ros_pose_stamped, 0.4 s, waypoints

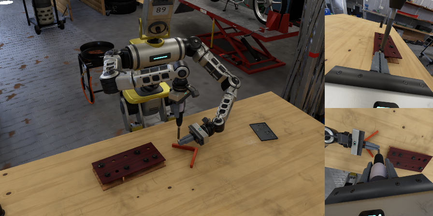R 447 -62 1036, 0 0 -100, 50 -87 0, 34. L 450 -50 865, 0 -98 -19, -100 0 0, 2. Base. Camera 1428 -606 1794, -76 36 -55, 42 91 0
right_pose: {position: {x: 0.4468, y: -0.0616, z: 1.0357}, orientation: {x: -0.966, y: -0.259, z: 0.000, w: 0.001}}
right_gripper: {position: 0.0344}
left_pose: {position: {x: 0.4500, y: -0.0496, z: 0.8654}, orientation: {x: 0.545, y: -0.546, z: 0.451, w: 0.449}}
left_gripper: {position: 0.0017}
base: {forward: 0.0000, left: 0.0000, turn_left: 0.000}

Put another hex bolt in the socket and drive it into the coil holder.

right_pose: {position: {x: 0.4467, y: -0.0615, z: 1.0367}, orientation: {x: -0.966, y: -0.259, z: 0.000, w: 0.002}}
right_gripper: {position: 0.0000}
left_pose: {position: {x: 0.4471, y: -0.0508, z: 0.8750}, orientation: {x: 0.545, y: -0.546, z: 0.451, w: 0.449}}
left_gripper: {position: 0.0003}
base: {forward: -0.0002, left: 0.0000, turn_left: 0.000}
